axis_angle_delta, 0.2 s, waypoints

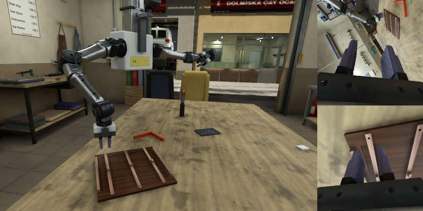R 419 -569 831, 0 -1 -100, 50 86 0, 25. L 421 288 1215, -27 -89 -37, 61 14 -78, 44. Base. Camera 1114 -1027 1235, -61 75 -25, 77 63 2

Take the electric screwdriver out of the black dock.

right position: 0.0 0.0 1.0; gripper: 6.5
left position: 0.0 0.0 0.0; rotation: -0.63 -0.55 0.55 0.1
